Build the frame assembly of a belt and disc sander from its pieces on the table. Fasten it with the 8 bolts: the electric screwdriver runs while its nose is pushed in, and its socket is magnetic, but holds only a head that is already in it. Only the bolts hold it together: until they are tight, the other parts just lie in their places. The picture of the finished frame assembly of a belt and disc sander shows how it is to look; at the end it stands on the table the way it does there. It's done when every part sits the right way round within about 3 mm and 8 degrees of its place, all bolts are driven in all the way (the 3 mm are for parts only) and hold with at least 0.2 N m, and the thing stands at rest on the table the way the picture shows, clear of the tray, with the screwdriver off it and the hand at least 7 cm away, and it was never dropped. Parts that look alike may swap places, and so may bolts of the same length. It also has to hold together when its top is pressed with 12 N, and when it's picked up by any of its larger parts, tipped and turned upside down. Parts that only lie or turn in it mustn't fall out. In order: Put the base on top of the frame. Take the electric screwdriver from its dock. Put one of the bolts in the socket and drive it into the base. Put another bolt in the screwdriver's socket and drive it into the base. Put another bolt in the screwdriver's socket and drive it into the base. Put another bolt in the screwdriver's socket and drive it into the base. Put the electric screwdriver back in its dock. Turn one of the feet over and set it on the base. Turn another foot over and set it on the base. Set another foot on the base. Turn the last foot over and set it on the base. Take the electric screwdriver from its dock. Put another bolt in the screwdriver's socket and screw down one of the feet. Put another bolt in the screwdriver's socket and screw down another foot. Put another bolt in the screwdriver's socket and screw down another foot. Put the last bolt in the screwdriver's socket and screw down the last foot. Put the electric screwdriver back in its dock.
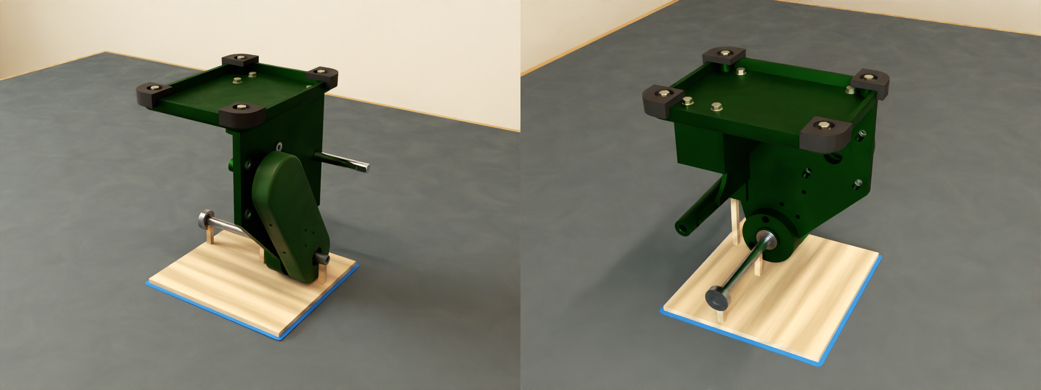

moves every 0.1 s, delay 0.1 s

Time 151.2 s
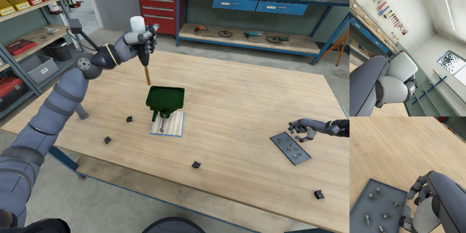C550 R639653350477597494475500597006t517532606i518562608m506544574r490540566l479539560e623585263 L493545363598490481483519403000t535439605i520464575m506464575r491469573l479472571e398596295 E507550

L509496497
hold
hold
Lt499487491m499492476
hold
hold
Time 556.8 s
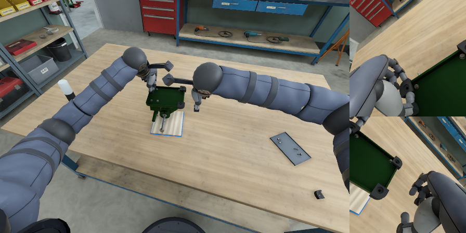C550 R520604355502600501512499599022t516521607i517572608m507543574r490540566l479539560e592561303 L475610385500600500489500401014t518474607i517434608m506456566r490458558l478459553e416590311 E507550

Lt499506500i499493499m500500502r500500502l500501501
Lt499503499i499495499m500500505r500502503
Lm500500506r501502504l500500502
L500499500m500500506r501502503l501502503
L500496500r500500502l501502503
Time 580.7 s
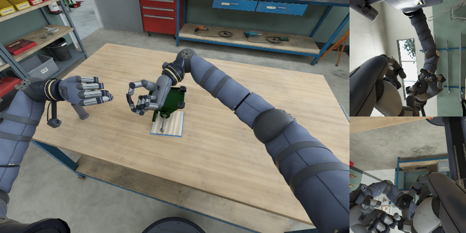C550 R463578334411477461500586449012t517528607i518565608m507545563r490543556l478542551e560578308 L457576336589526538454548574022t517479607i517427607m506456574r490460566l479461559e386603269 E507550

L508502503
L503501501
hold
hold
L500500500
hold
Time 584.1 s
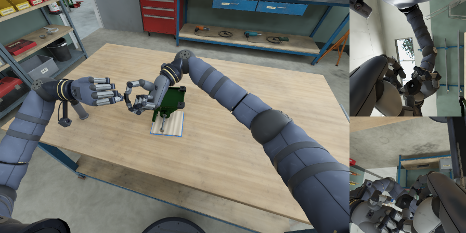C550 R462578334411476461500586448012t517528607i518565608m507545563r490543556l478542551e560578308 L461577337587526541451546574022t517479607i517427607m506456574r490460566l479461559e387604270 E507550

L506502503
L504501502
hold
L500500500
Lt500497500i500502500
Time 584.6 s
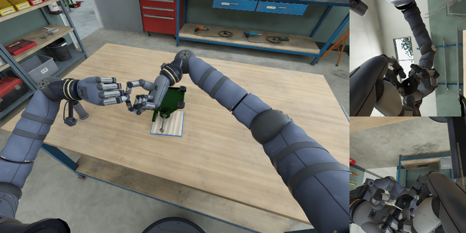C550 R462578334411476461500586448012t517528607i518565608m507545563r490543556l478542551e560578308 L464578339587527541451545575022t517479607i517427607m506456574r490460566l479461559e388605272 E507550

Lt500495500i500505501
hold
Li500505500
Li501505500
Lt500499500i500503500
Lt500498500i500500499
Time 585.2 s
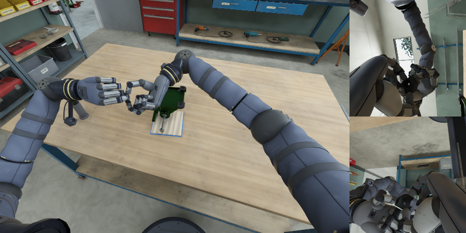C550 R462578334411476461500586448012t517528607i518565608m507545563r490543556l478542551e560578308 L464578339587526541451545575014t517474607i517433608m506456574r490460566l479461559e388605272 E507550

Lt501497500i500499499
Lt500500499i500503498
Lt500499499i501506499m500500497r500500497l500499498
Ll501500497
Lt500498499m500500497
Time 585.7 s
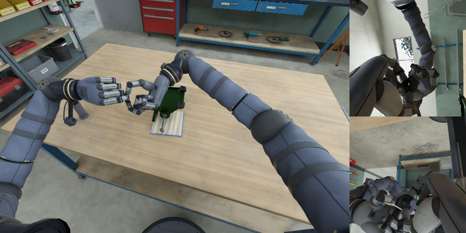C550 R462578334411476461500586448012t517528607i518565608m507545563r490543556l478542551e560578308 L464578339587526541451545575013t517473606i517434608m506456573r490460565l479461559e388605272 E507550

Lm500500497r500500497l501500498
Lm500500497l500500498
Lm500500497r500500497l500500498
Lm500500497l500499498
Lr499499498l500499498
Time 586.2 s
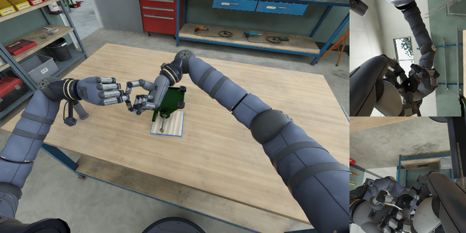C550 R462578334411476461500586448012t517528607i518565608m507545563r490543556l478542551e560578308 L464578339587526541451545575012t517473606i517434608m506456568r491460561l479461555e388605272 E507550

Lm500499498
Ll500499499
Lr500499499
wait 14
Rt499502499
Rt500501499i500497499
Rt500499500i500501500
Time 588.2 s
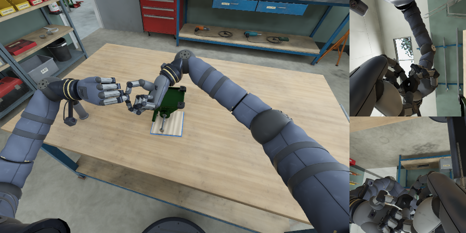C550 R462578334411476461500586448012t517528607i518565608m507545563r490543556l478542551e560578308 L464578339587527541451545575013t517472606i517434608m506455565r490458558l478459553e388605272 E507550

Rt500498500i500502500
Rt500497500i500503500
Rt499496500i499504500
Rt499492501i499509500m500499503r500498502l500499502
Rt499495500i499507499m500499507r500497504l500499503
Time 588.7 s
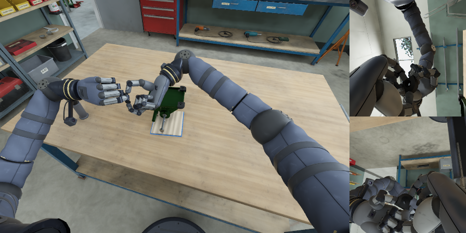C550 R462578334411476461500586448020t517522607i517570609m507544563r490543556l478542551e560578308 L464578339587527541451545575013t517473606i517434608m506455565r490458558l478459553e388605272 E507550

Ri499504499m500498507r500498506l501498506
Rm500500506l500499504
Rm499500505r500500503
Rr500500502l500500502
Rr500500502 L499499499
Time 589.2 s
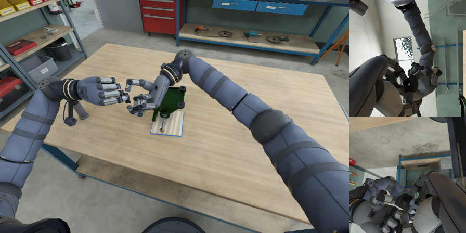C550 R462578334411476461500586448024t516519607i516575608m506543573r490540563l478540557e560578308 L464578339587526541451545575013t517473606i517434608m506455565r490458558l478459553e388605272 E507550

R503501501r500500502 L498499498
R507502503r500500502l500500501 L496499497
R516504506501500500500r500500502 L495499498499499501500
R525507508502499500500i500499500l501499502 L494499499499499502500
R532510505505497501500t501509500i501491500 L496501502497498504500
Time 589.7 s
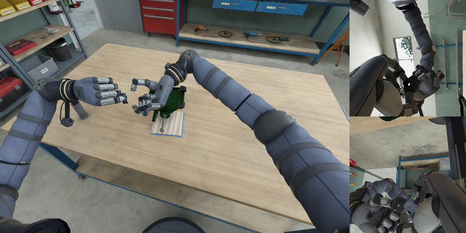C550 R469580336411477460500587450024t516519607i516574608m506543574r490540566l478540559e564578307 L462577338586528542450545574013t517473606i517434608m506455565r490458558l478459553e387604271 E507550

R535512500509494501500t500502499i500498499l501499501 L498505506493496508500
R537514497513492501500t500503499i500497499m501500498r500500498l500500498 L500507509490495511500
R538515495515491501500t500503498i500497498m501500497r500500497l500500497 L502507511489495513500
R539515494516490501500l501500497 L505508512489494513500e490479512
R540514493516490502500m500500497r500500497l501501497 L506508513489493513500
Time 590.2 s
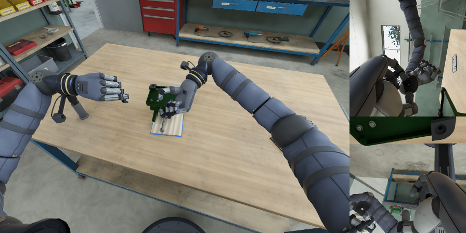C550 R488587335417485446503595469015t517525606i517568606m507543571r490540564l479539557e574580305 L462581342576549542436545562013t517473606i517434608m506455565r490458558l478459553e383597273 E507550

R540514493516490502500t500503500i500497500m500500497r500500497e528498492 L506507513488494514500
R539515494516490501500m500500497l500500498 L507507513488494514500
R538514495516490501500i500498500m500500497r500500497l500500498 L508508513489493513500
R538514496516490501500t501503500i500497500m500500497l500500498 L508508513489493513500
R539514496516490501500m500500497r500501497l500501498 L508508513489494513500
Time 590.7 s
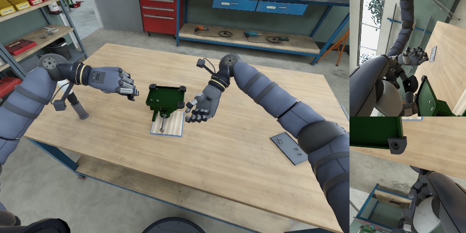C550 R510596331430503429503600501010t517529605i518564606m507543567r490540560l479540554e588579300 L465587349555575536419538544013t517473606i517434608m506455565r490458558l478459553e382588283 E507550

R539515495516490501500t501503500i500497500m500500497l500501498 L509509513489494513500
R540514496516491502500t500498501i499502502m500500506r500500505l500499504 L509510512489494514500
R540513498516491502500t500498501 L508510512488494514500
R540514499516490501500 L508510512489494513500
R539514499516490501500i500501500m500501505r500500502l500500502 L508511511489494513500
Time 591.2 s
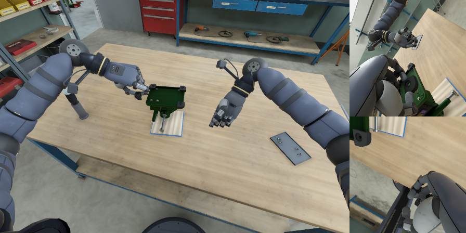C550 R533604329443524421497595531009t518530606i518564608m507543571r490540563l479539556e602580291 L468593356529593522406523526013t517473606i517434608m506455565r490458558l478459553e388583296 E507550

R539514499516490501500r500500502l500500502e522496482 L507512511489494514500i501505498
R539514500515490501500r500500502 L507512511489494514500
R539515501515491501500r500500502l500500502 L506514509490494512500
R539515501516491502500 L505516507492495510500
R539514502516490502500 L503516505495497507500
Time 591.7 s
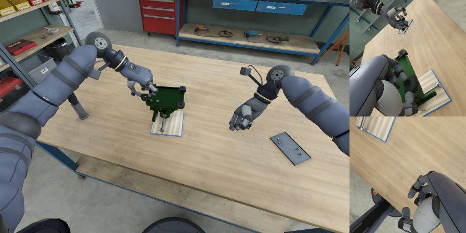C550 R555614329457547423487581556010t518530606i518565608m507544574r490540566l479539559e613579281 L471601361504600503401504513013t517473606i518435608m506455565r490458558l478459553e399579307 E507550

R539515503516490501500 L501514502
R540515504516490501500 L500509500
R540516505516490501500
R539516505517491501500 L500500500
R539517506517491502500
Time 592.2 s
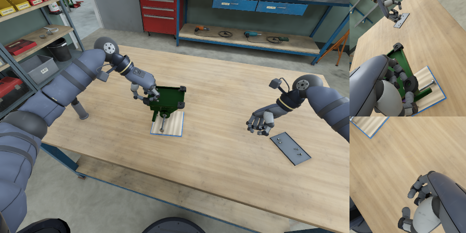C550 R578623332469568433472560575010t518530606i518565608m507544574r490540566l479539560e622579270 L472606362500600500401500511013t517473606i518435608m506455565r490458558l478459553e402580308 E507550

R538517506516490502500e509498485
R537517507516490501500
R537517508516491501500
R538517509516491501500
R537518509516490501500
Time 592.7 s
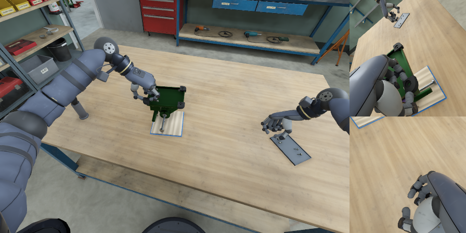C550 R599633336477585452456535583010t518530606i518565608m507544574r490540566l479539560e626579262 L472606362500600501401500511013t517473606i518435608m506455565r490458558l478459553e402580308 E507550

R536518509516490501500
R536518510516490502500
R536519510516490501500
R533520509515491501500
R527521508512493501500
